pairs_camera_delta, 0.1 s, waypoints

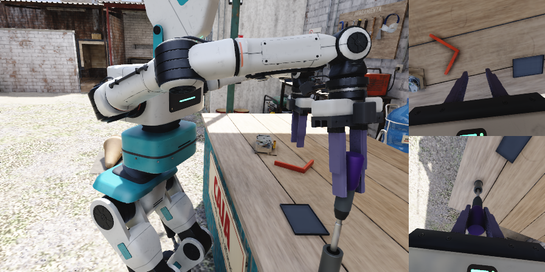R 271 97 501, 6 99 8, 92 -9 37, 36. L 345 20 991, 2 96 28, 2 28 -96, 50. Base. Camera 479, 3 -95 -31

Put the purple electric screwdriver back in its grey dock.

R: position x=-1 y=+32 z=+12 rotation rx=+0.3 ry=-0.7 rz=-0.4 grip=-10 | L: position x=+0 y=+0 z=+0 rotation rx=+0.0 ry=-0.3 rz=-0.3 | base forward=+0 left=+0 turn_left=+0.0
